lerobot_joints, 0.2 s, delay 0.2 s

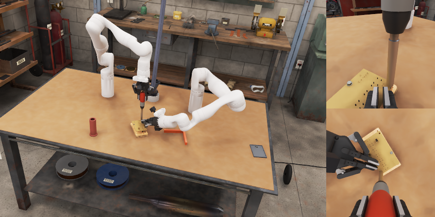R joints 13 41 -64 89 38 73 98, 360 26 213, -1 1 -100, 1 -100 -1, 34. L joints -34 86 -64 103 10 43 103, 391 57 58, -38 -82 -42, -91 42 -1, 6. Camera 1915 461 1125, -84 -16 -52, -23 97 8
{"right_j1.pos": 13.3, "right_j2.pos": 41.2, "right_j3.pos": -63.7, "right_j4.pos": 89.5, "right_j5.pos": 37.8, "right_j6.pos": 73.2, "right_j7.pos": 97.7, "right_grip.pos": 40, "left_j1.pos": -34.4, "left_j2.pos": 86.0, "left_j3.pos": -63.8, "left_j4.pos": 102.5, "left_j5.pos": 10.3, "left_j6.pos": 42.6, "left_j7.pos": 103.1, "left_grip.pos": 7}

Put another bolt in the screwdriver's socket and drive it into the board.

{"right_j1.pos": 13.1, "right_j2.pos": 40.9, "right_j3.pos": -64.0, "right_j4.pos": 89.1, "right_j5.pos": 37.4, "right_j6.pos": 73.7, "right_j7.pos": 97.9, "right_grip.pos": 0, "left_j1.pos": -34.3, "left_j2.pos": 86.0, "left_j3.pos": -63.4, "left_j4.pos": 102.5, "left_j5.pos": 10.5, "left_j6.pos": 42.3, "left_j7.pos": 103.0, "left_grip.pos": 9}
